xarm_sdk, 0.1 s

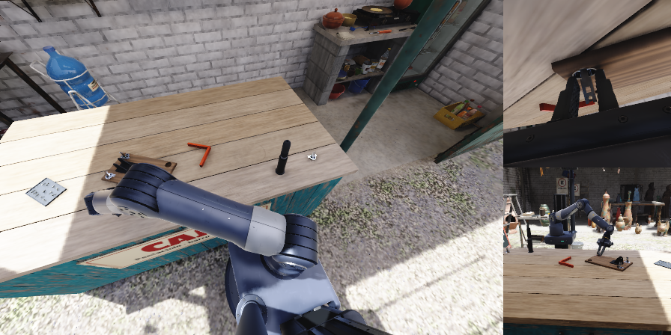R 497 452 793, 58 -36 -73, 52 85 0, 23. Base. Camera 9 133 1469, 54 -18 -82, -31 -95 0
arm.set_servo_cartesian([496.9, 451.7, 792.6, -180.0, 43.3, 148.5])
arm.set_gripper_position(178)
base.move(0.0, 0.0, 0.0)

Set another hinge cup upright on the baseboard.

arm.set_servo_cartesian([494.5, 453.5, 797.7, -180.1, 43.2, 148.5])
base.move(0.0, -0.2, 0.0)
